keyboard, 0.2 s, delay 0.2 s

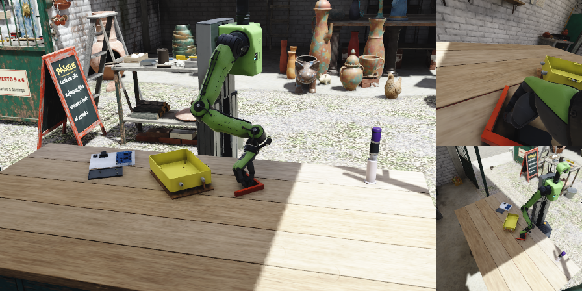R 95 815 1621, 19 92 -35, -88 0 -47, 0, tips 15 39 123, 17 53 124, 6 44 65, -10 42 57. Base. Camera 1590, -1 37 93, 100 3 0

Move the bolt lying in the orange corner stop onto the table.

> r5 k1 e1
